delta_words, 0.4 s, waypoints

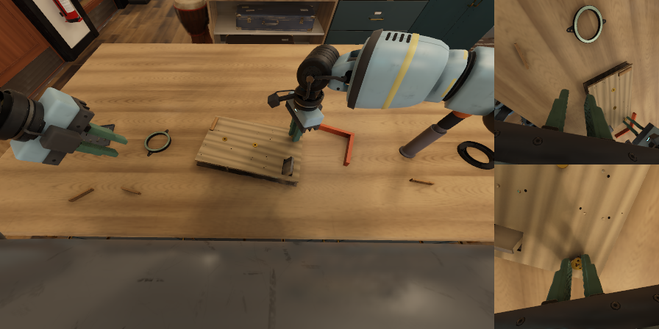R 147 417 357, -1 100 -1, -28 1 96, 16. L -283 297 225, 32 89 32, 62 -45 64, 24. Base. Camera 472, 0 86 51, 100 0 0

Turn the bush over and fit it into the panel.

R left 1 down 2 tipaway 0 close 15 L right 0
